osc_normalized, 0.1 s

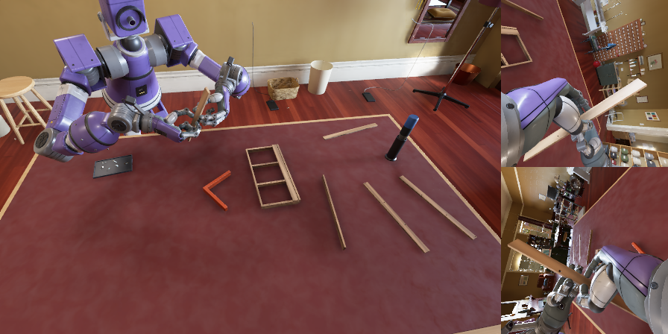R 572 7 297, 2 100 5, 87 1 -50, 7, tips 17 31 107, 18 62 108, 7 45 62, -11 43 56. L 586 10 322, 2 -100 6, -86 1 51, 16, tips 15 -32 125, 24 -63 126, 6 -63 125, -10 -41 59. Base. Camera 1195 -288 789, -52 44 -73, 63 78 2

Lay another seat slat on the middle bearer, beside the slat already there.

[0.000, 0.000, 0.000, 0.000, 0.000, 0.000, 1.00, -0.002, -0.026, 0.013, -0.003, 0.024, 0.015, 0.000, 0.000, 0.000, 0.000, 0.000, 0.000, 0.000, 0.000, 0.000, 0.000, 0.000, 0.000, 0.98, 0.000, -0.023, -0.009, -0.003, 0.018, -0.004, 0.003, 0.012, -0.004, 0.000, 0.000, 0.000, 0.000, 0.000, 0.000]
